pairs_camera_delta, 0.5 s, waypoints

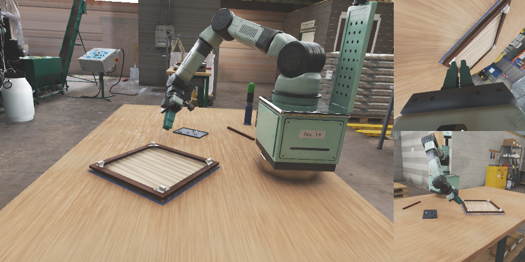R -120 -21 1108, -14 86 -49, 60 -32 -73, 10. Camera 396, 5 -96 -29

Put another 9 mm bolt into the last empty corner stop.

position x=+39 y=-39 z=+148 rotation rx=+5.8 ry=-7.5 rz=+31.2
